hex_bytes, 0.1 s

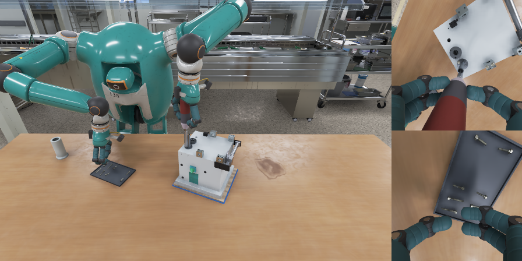R -362 567 670, -11 99 -4, -1 -4 -100, 11, tips 0 -15 129, 12 14 130, -12 14 130. L -30 351 603, -7 99 12, 53 15 -83, 21, tips 0 19 129, 12 -17 130, -12 -21 130. Base. Camera 607, 0 54 84, 100 0 0

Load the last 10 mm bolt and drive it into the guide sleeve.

800800800800800800E928008008008008008008008008008017F8805800800800F39800800800800800800800800800800800800
